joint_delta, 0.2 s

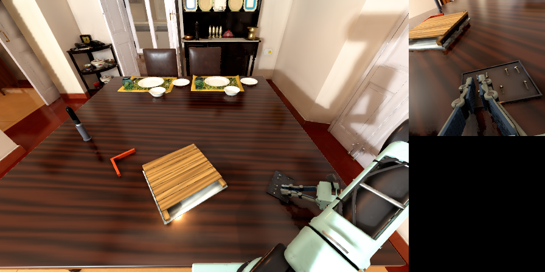R joints 56 58 -10 99 58 79 17, 384 -236 36, 47 73 -50, 84 -54 0, 10. Torso joints 304. Base. Camera 4 135 689, 75 -1 -66, -1 -100 0

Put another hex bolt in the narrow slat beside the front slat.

R477496500521522485492500 B500500500
